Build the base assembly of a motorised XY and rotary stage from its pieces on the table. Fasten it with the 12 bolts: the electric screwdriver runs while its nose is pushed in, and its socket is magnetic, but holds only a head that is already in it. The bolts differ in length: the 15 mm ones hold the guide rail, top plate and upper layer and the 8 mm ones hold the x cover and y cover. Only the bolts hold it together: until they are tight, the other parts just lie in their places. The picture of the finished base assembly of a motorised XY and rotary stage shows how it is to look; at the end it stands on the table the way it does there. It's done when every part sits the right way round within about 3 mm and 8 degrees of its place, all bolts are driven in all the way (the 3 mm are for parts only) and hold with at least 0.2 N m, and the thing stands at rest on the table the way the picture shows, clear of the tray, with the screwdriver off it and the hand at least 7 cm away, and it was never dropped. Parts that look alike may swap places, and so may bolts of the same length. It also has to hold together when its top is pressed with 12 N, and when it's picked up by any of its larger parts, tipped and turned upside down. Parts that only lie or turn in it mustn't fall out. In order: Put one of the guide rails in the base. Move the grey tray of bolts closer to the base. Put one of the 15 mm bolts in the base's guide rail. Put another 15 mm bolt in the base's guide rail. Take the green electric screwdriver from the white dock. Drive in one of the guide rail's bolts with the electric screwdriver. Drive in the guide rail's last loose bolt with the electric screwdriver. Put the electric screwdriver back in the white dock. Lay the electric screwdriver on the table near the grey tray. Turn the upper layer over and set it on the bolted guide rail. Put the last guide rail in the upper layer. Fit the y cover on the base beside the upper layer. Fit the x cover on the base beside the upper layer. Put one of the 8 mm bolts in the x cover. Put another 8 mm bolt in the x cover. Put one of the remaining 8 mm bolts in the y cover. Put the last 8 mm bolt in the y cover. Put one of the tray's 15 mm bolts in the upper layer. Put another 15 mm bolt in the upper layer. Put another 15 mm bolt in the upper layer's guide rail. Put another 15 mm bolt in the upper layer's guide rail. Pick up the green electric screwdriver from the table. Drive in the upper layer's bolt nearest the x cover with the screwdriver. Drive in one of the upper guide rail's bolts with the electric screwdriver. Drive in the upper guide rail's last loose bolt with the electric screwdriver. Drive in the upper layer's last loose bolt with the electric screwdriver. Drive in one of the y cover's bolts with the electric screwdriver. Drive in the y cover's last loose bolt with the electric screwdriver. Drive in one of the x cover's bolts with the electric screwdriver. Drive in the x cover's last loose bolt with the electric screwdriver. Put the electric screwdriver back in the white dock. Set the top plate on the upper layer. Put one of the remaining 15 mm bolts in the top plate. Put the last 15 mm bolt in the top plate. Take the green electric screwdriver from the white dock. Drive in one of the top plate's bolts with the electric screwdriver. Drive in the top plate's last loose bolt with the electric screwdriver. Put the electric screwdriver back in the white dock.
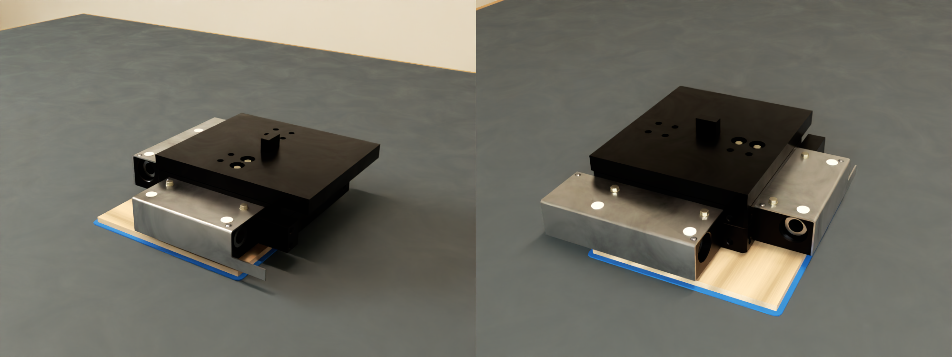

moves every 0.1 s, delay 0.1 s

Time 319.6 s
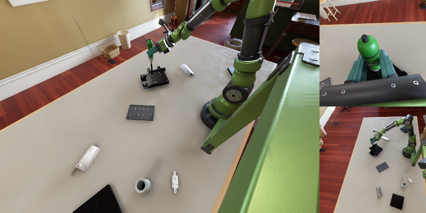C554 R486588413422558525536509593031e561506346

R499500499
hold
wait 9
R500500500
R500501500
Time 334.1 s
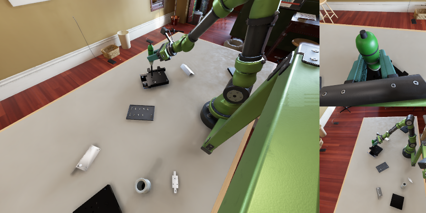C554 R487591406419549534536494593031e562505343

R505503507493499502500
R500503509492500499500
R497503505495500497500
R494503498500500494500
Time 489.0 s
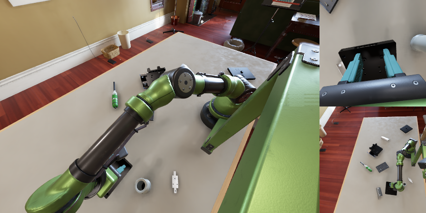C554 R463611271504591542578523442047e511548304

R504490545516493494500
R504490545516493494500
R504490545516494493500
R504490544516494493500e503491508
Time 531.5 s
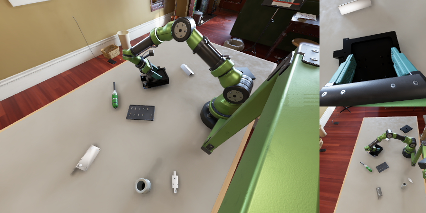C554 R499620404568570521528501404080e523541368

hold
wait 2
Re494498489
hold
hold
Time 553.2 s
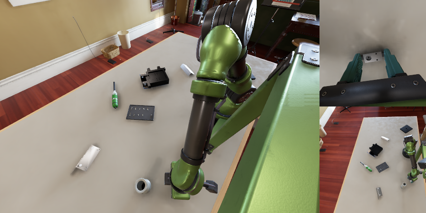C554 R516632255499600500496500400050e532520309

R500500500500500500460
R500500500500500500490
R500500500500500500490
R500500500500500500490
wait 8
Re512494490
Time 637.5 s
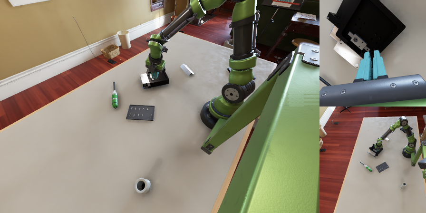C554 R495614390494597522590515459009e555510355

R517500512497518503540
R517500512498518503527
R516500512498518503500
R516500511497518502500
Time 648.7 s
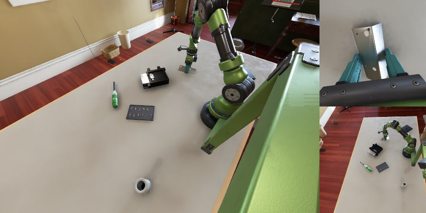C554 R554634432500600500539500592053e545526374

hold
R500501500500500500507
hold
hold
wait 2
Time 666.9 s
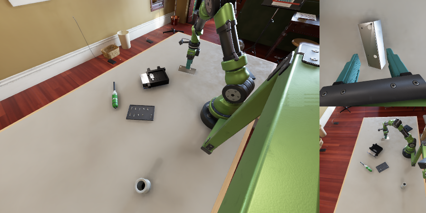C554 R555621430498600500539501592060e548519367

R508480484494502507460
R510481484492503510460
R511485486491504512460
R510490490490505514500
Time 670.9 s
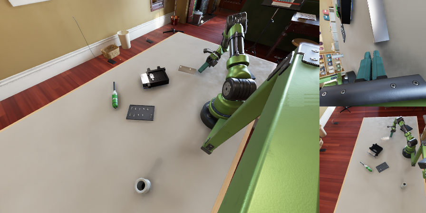C554 R573628422428550451522583552007e586547399

R498504502500499500500
R497504503
R497503503
R497503502500499500500
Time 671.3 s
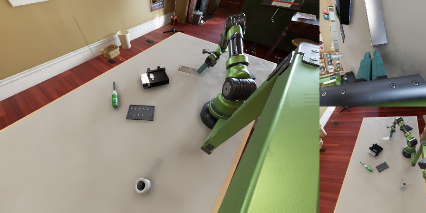C554 R572629423429550451522583552007e585549400

R496502502
R496501502
R496501501
R497501501
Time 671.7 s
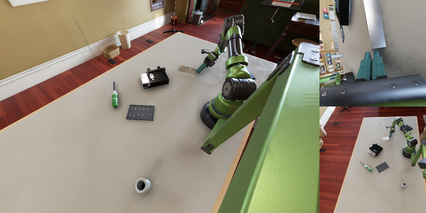C554 R571630424429550450521583552006e585550400

R496501501
R496500501
R495501501
R496501501
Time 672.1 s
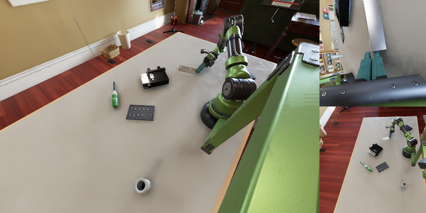C554 R569630424429550450521583552007e584550401

R497501501
R497500501500500501494
hold
R500501500
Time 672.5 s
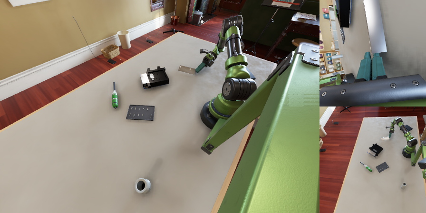C554 R568630425429549450521583552007e584550401

hold
hold
hold
hold
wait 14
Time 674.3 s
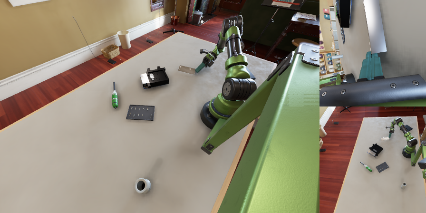C554 R568630425429549450521583552000e584551401

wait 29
R500498500
R500496500
R499490497499500499500
R498484492
R495479486497501497500
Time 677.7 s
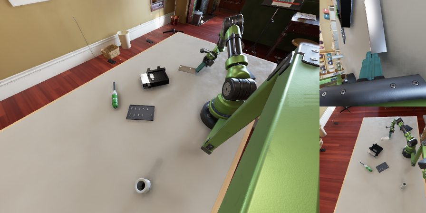C554 R568628424429550450521583551000e583549400

R492476480494501494500
R488475475491501491500
R486476473490502489500
R484478474489502488500
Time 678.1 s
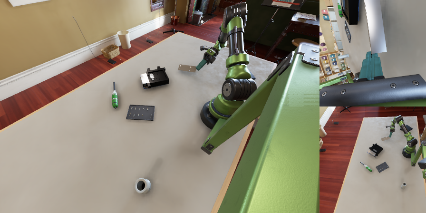C554 R565618415433552447530585544000e577537394

R483480477488502487500
R483483479488502487500
R483484481488502487500
R482485482488503486500
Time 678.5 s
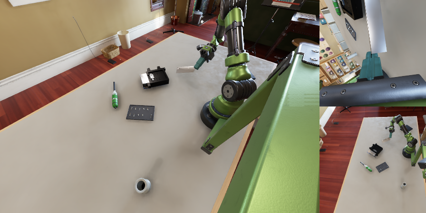C554 R558609405441555440548583529000e567528386

R482486483489503486500
R483487483489502486500
R483487484489502486500
R482487484490503486500
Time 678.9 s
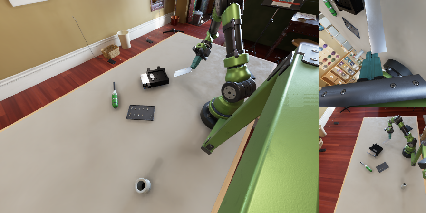C554 R549603396452556432569572511000e557522376

R482488484490503485500
R482489484490502485500
R482489484491502486500
R481490485491503485500
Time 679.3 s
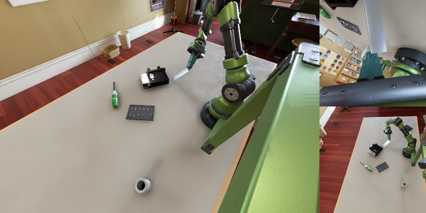C554 R542598390461555426582557499000e552520371

R480491485491503485500
R480492486491502485500
R480492486492502485500
R479495486492502484500
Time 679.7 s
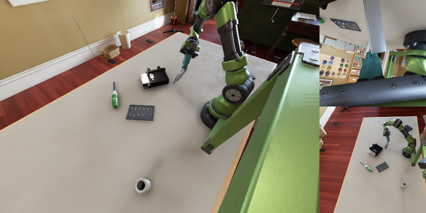C554 R534594383471553420593536489000e546519365

R477498487492502484500
R478503490493502486500
R481507492495502488500
R486511495496502491500
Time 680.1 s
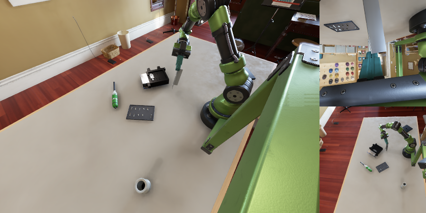C554 R524593378481550415598511484000e539521362

R491513497497501495500
R496510499
R498506500
R500503500
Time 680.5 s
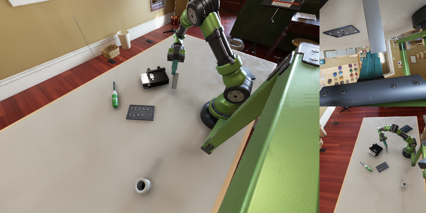C554 R520598376484547413598501482000e534526363

hold
hold
R500500500
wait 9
R500500500500500499500
hold
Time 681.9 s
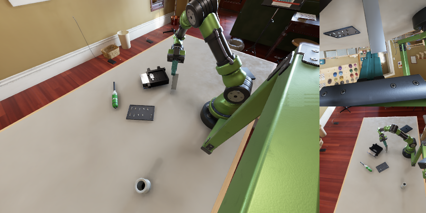C554 R520599376484547414598501482000e533526363

hold
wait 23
R500501501
R500503501499500500500
R499504500
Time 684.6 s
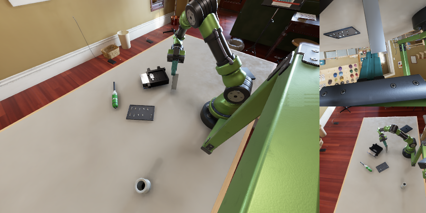C554 R520599376484547413598500482000e533526363

R499504500
R500504500
R500503500
R500502500500500499500
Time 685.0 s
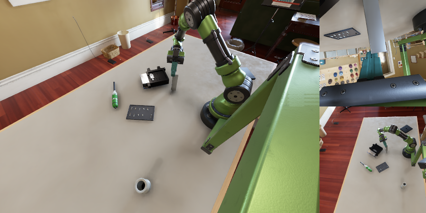C554 R519601376484547413598501482000e532528364

hold
hold
hold
hold
hold
R501503499
hold
R501504499
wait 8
R501504499500500500518
hold
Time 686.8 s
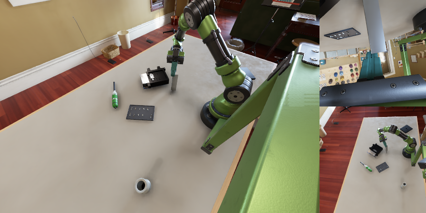C554 R519601376484547413598500482000e532528364

hold
hold
hold
hold
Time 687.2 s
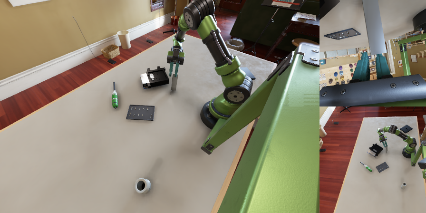C554 R519601376484546413598500482018e532528364

hold
R500501500
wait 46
R500499500
R500498500501500500500
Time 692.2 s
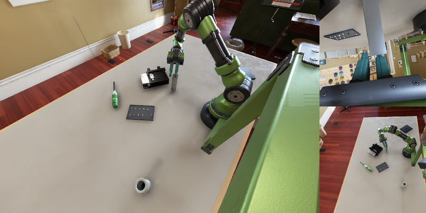C554 R519602376484547413598500482018e531528364

R500496500502500499500
R500493500505500499500
R500492500508500499500
R499493500512500498500
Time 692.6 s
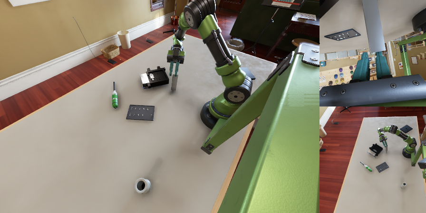C554 R519600376484550415598500482018e532527362

R499493500515500497500
R500494499516500497500
R500495500517500497500
R500495500517499497500
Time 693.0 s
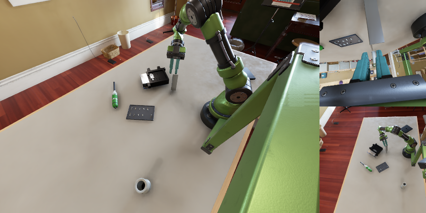C554 R519597376486568428598500481018e531522349

R500495500515498497500
R501496500512495497500e505493477
R501498500509491498500
R502500500505487500500
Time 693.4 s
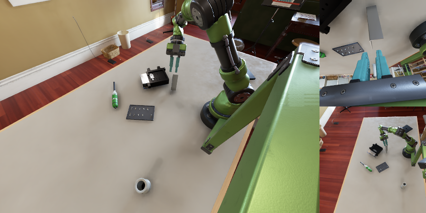C554 R519595376492583445599500485018e531518336

R502501500502484500500
R502502500500483500500
R502502501499482500503
R502502501499482500500
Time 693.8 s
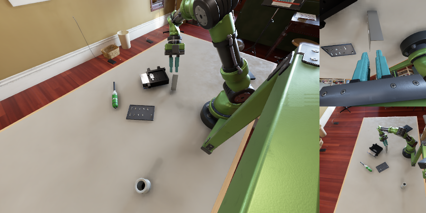C554 R520595376504585448600500508018e532517335

R502502501500482500500
R502502501500482500500
R502502501500482500495
R502502501499482499500
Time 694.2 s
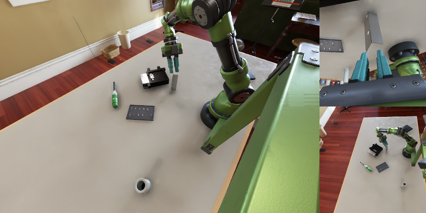C554 R521596377518585451594500535021e532518337

R501502502499482499500
R502502502500483500505
R502502502500483500500
R501502502499482500500
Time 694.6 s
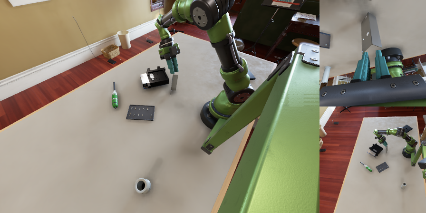C554 R522597378532585457581500559016e531518336

R501502502499482499500
R501502502500482499500
R501502502500482500500
R501502502500483500500
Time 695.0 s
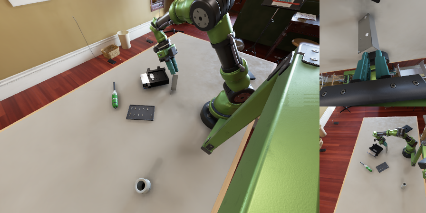C554 R522598379543584467561500579016e531518335

R501502503500483499500
R500501503500482500500
R500501502500483500500
R501502502500485499500
